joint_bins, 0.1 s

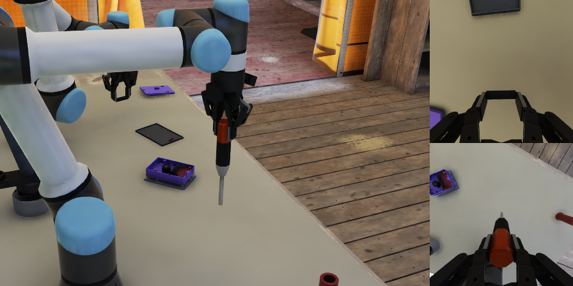R joints -5 -21 111 90 90 -30, 412 -316 317, 0 0 -100, 42 -91 0, 32. L joints -38 -10 141 131 90 67, 396 513 86, 0 0 -100, -97 -25 0, 49. Camera -117 -1371 876, 39 80 -45, 91 -41 4

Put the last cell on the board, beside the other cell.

128 128 128 128 128 128 68 136 126 128 127 128 121 129
